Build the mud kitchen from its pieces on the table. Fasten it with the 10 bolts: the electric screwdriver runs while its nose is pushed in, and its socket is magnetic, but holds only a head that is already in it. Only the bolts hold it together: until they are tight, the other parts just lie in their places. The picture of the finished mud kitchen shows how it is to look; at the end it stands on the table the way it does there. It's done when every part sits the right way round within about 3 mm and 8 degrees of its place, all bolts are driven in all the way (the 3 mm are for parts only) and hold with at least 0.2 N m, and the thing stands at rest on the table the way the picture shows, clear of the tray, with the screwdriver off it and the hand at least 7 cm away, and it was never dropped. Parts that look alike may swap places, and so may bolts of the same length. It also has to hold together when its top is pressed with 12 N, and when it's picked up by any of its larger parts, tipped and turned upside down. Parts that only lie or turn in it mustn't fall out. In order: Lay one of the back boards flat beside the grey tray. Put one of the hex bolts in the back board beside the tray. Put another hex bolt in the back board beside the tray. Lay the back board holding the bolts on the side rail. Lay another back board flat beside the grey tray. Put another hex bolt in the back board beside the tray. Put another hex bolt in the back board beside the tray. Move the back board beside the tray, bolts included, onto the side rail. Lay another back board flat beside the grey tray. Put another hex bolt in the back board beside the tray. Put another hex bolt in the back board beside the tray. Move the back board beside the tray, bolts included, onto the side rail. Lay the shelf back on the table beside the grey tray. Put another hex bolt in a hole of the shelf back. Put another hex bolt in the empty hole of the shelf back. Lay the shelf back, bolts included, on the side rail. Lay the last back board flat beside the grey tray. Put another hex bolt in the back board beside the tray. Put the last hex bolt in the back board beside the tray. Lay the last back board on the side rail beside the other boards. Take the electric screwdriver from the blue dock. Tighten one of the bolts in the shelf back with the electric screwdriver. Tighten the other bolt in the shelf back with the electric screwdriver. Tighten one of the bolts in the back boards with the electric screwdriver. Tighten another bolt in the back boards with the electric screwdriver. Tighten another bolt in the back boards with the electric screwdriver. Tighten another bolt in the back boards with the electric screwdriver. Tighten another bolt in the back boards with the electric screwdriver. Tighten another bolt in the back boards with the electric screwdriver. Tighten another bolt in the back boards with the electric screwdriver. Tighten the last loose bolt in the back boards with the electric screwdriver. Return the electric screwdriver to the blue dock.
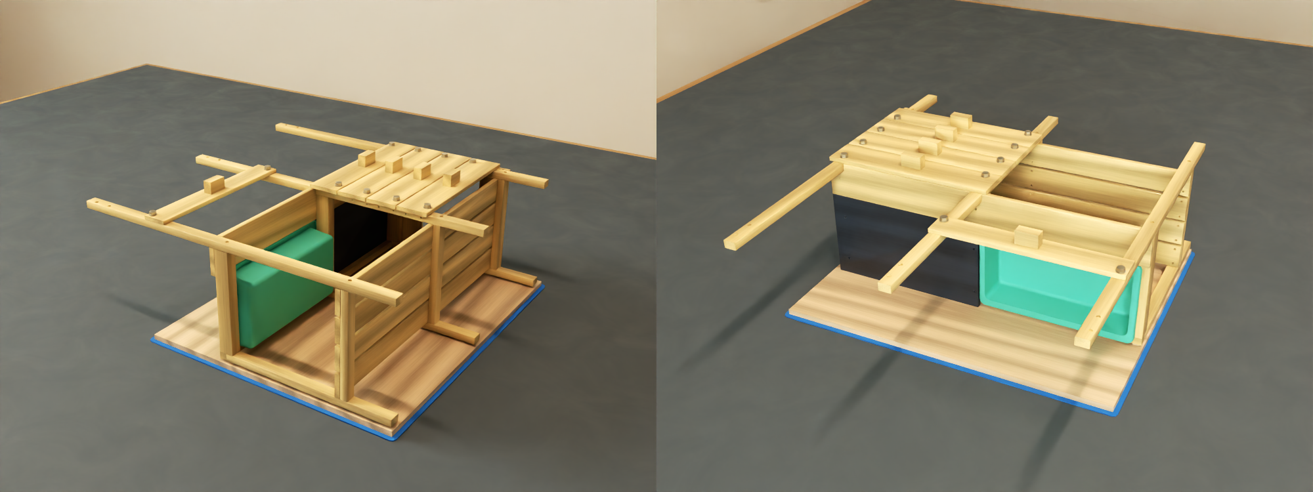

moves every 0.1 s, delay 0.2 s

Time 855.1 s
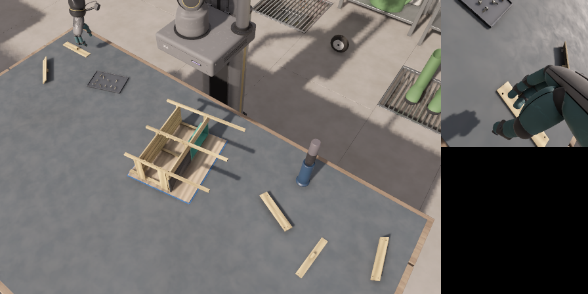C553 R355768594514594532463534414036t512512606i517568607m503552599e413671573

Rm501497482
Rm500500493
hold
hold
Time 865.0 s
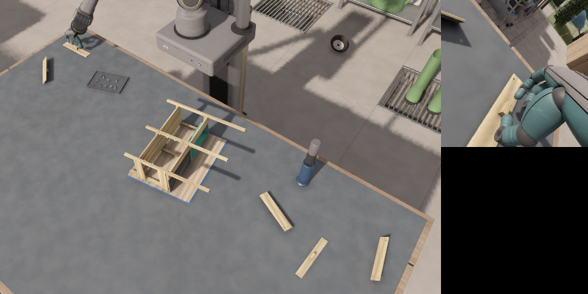C553 R341779593500600500416500554016t514519591i514560592m505537562e413672572

hold
R500503500
R500501499
R501501499
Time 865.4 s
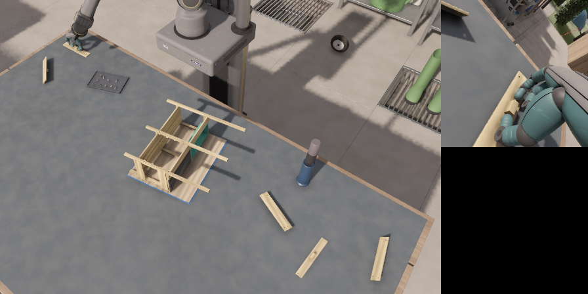C553 R341782594500600500416500554016t514519591i514560592m505537562e412674571

hold
hold
hold
hold
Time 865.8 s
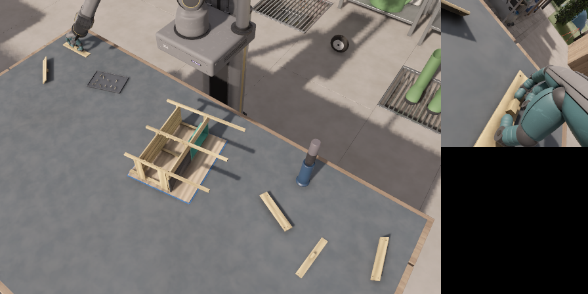C553 R341782593500600500416500554016t514519591i514560592m505537562e412675571

hold
hold
R500500499
R500501499
hold
R500501500
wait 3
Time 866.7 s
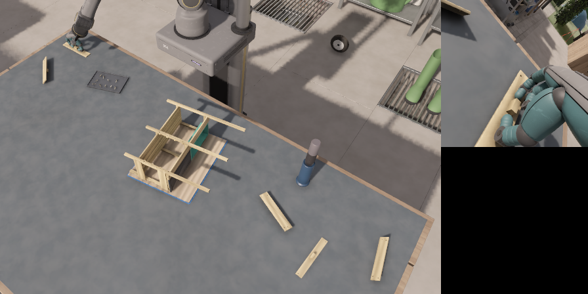C553 R341783593500600500416500554016t514519591i514559591m505537562e412675571

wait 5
Rt500501500i500499500
Rt500504499i500497499m500500499
Rt500505499i501495499m500500497
Rt500505499i501495499
Rt500504499m500500497
Rt500504499i500497499m500500497
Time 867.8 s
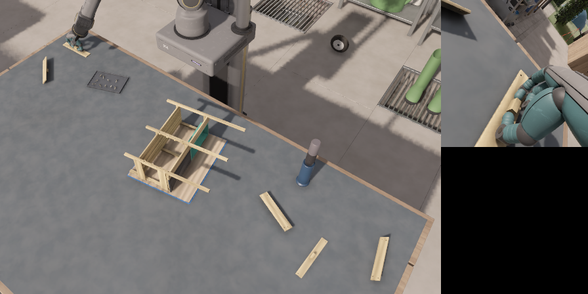C553 R341783593500600500416500554011t514523590i515556591m505537560e412675571

Ri500498500
Ri500498499m500500497
Rt500503499i500496499
Ri501496499m500500498
Rt501504499m500500498
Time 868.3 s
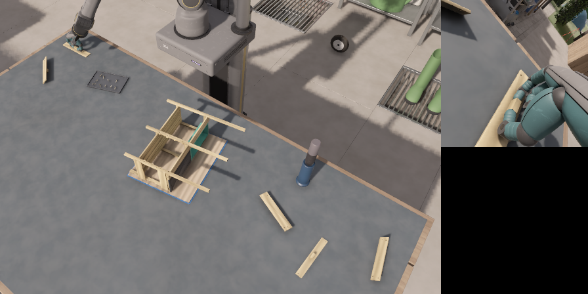C553 R341783593500600500416500554006t514526589i515554590m505537556e412675571

Ri501496499
Rm500501498
hold
hold
Ri500496499
hold
Rt500505498
Ri501495498
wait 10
R500497499
R500493500
R500488500
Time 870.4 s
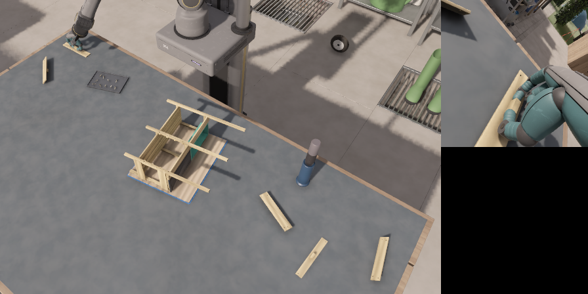C553 R341783593500600500416500554006t515526590i515553591m505538553e412675571

R500484499
R499482491501499499500
R497483481501498499500
R496486468502496498500t501504499
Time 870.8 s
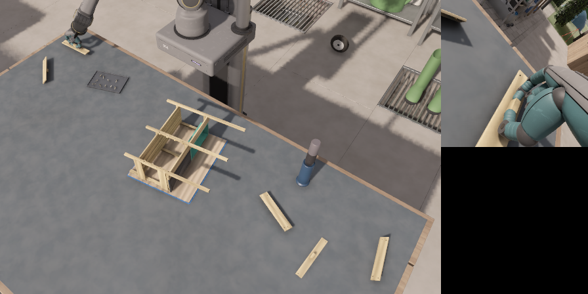C553 R341778593500600500416500554006t514526590i515553591m505538553e413672572

R495489457501494498500
R496490452501490498500
R498491451500487499500t500505498
R500492452501485499500
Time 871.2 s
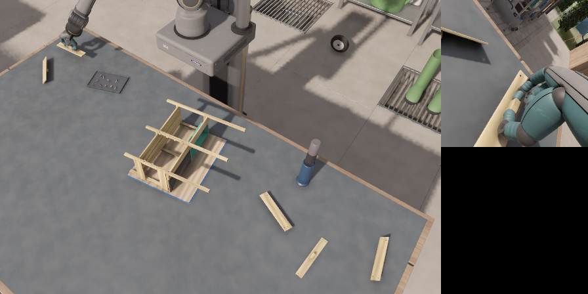C553 R340773581502600502413501549006t515526590i515553591m505538553e415669571

R502493453501484499500
R505493457502483499500
R508495462503482499500
R510498468504482500500
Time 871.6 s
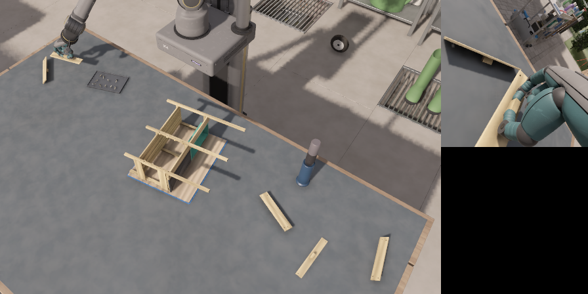C553 R340770564503600504405501532006t515526590i515553591m505538553e416666567

R511500475503481501500
R510503484502481501500
R509505492500480501500
R508505499499479500500
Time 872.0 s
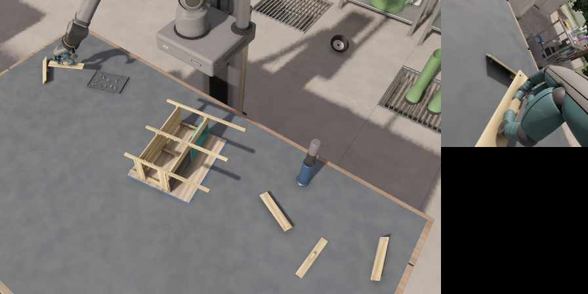C553 R344770553500600509400500509006t515526590i515553591m505538553e419664562

R507504502497479499500
R505501504497478498500
R503499505497478498500
R504498506497478497500
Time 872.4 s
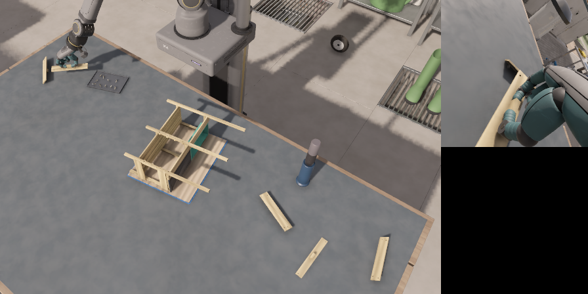C553 R347772552499600507402500483006t514526590i515553591m505538553e418663568

R505498506497479497500
R506498506498479498500
R507498506498479498500
R507497507498479499500
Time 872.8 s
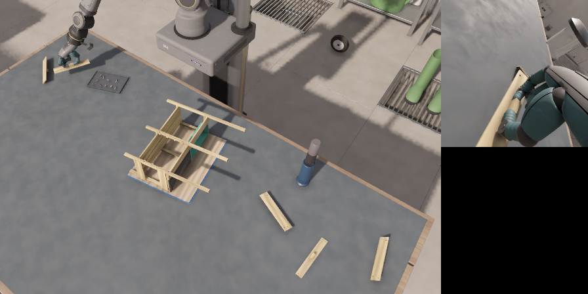C553 R348771554500600504409502459006t514526590i515553591m505538553e417664582

R508498507498479499500
R509499508498479499500
R510500508499479499500
R511500508499479500500
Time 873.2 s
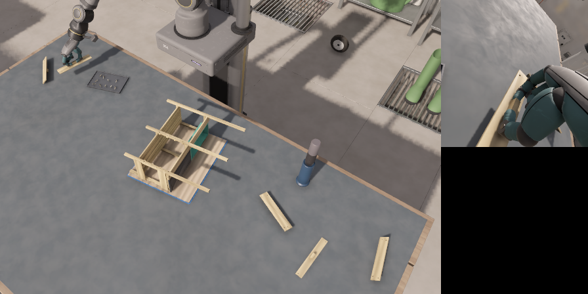C553 R350770557501600502423502437006t514527590i515553591m505538553e418667593

R512501508499479500500
R512501509499479500500
R512500509500479500500
R513501508500479499500
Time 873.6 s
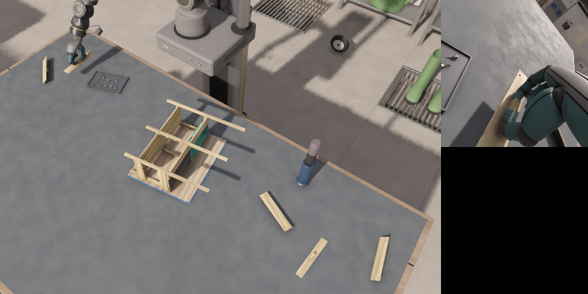C553 R354771560501600501445502416006t514527590i515553591m505538553e420670601

R514501508500480499500
R515501508499480500500
R515501507499480500500
R515501508500480500500
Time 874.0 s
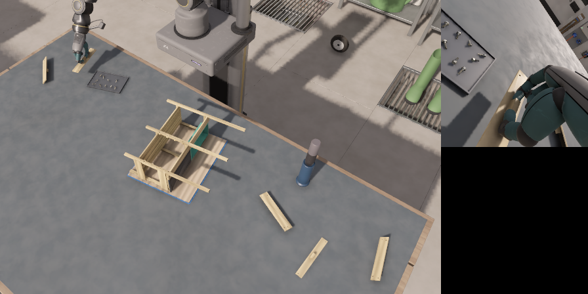C553 R358771563501600501466502406006t514527590i515553591m505538553e421672605

R516501508500479500500
R516501508500479500500
R515502508500479500500
R515503508500480500500t501504499
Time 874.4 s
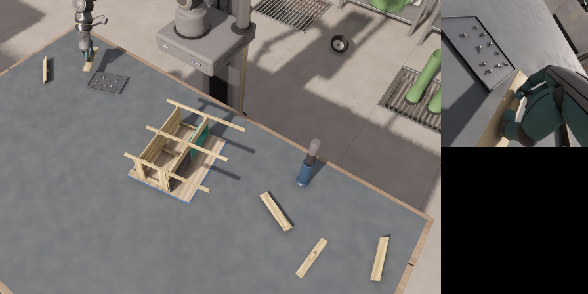C553 R365771566500600501495501400006t514527590i515553591m505538553e421674608

R516504509500480499500
R516505510500480499500
R515505510501479500500t501505499i501495498
R515505510501479500500
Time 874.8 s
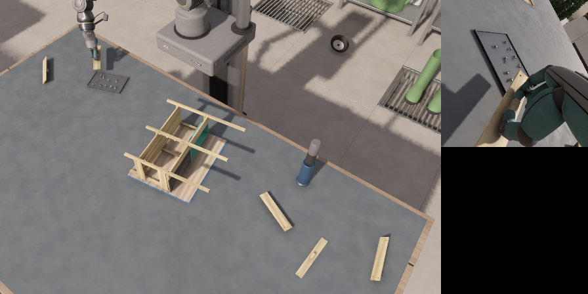C553 R370773570500600500521500402006t515526590i515552591m505538553e421676609

R515505511500479500500
R514505511500480499500t500505498
R512505510500481499500
R510504507500484499500
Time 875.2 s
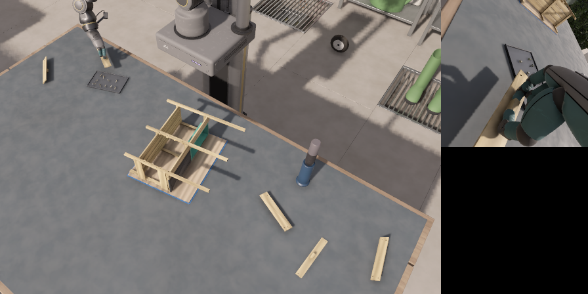C553 R376775574499600500546501411006t515527591i515552591m505538553e421678609

R507503505500489500500
R504502502501494500500
hold
hold
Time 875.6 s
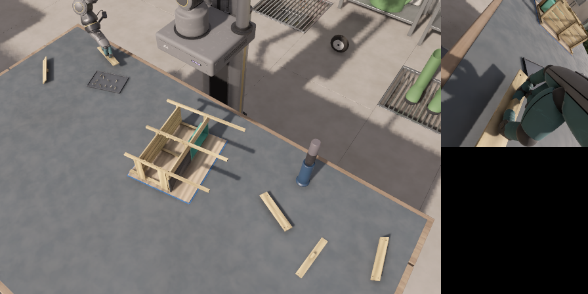C553 R379776577499600500562500421006t515527591i515552591m505538553e420679609

hold
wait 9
Rt501505498
R500501500
R501504501
